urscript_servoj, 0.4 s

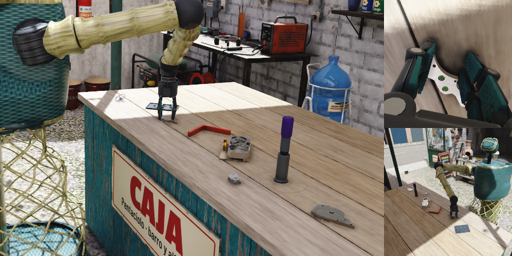R joints 107 17 56 110 -82 -58 -162, 627 59 22, 0 0 -100, 92 -39 0, 44. Torso joints 584. Base. Camera -11 -1999 643, 33 89 -30, 94 -33 6
servoj([1.8746, 0.3020, 0.9767, 1.9201, -1.4363, -1.0094, -2.8204])
rq_move(154)
set_torso([0.584])
set_base([0.000, 0.000, 0.0000])

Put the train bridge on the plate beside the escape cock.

servoj([1.9326, 0.3517, 0.9973, 1.9428, -1.3776, -1.0525, -2.7386])
rq_move(184)
set_torso([0.581])
set_base([0.000, 0.000, -0.0004])
